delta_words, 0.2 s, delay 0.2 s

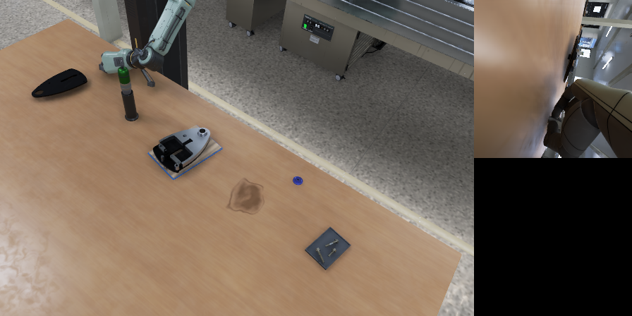R -424 987 1276, -29 50 82, -94 0 -33, 0, tips 23 43 128, 24 70 130, 8 53 78, -13 51 69. Base. Camera 998, 6 77 63, 100 -7 0

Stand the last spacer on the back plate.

R right 0 tipaway 0 open 1t500500499i500500499m500500500r500499500
